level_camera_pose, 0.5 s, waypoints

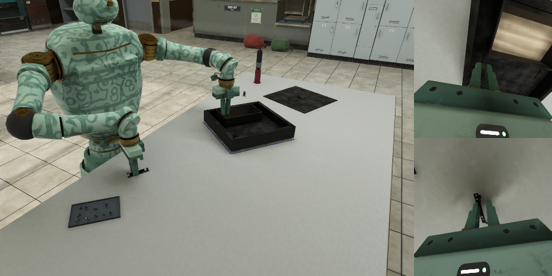R -269 635 857, 0 100 0, -53 0 85, 16. L 81 535 1166, 0 100 0, 93 0 38, 10. Base. Camera 1407, 0 50 87, 100 0 0
R433659464500600500447500585016 L520634541500600500593500538010 B500500500

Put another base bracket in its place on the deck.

R433659464500600500447501585000
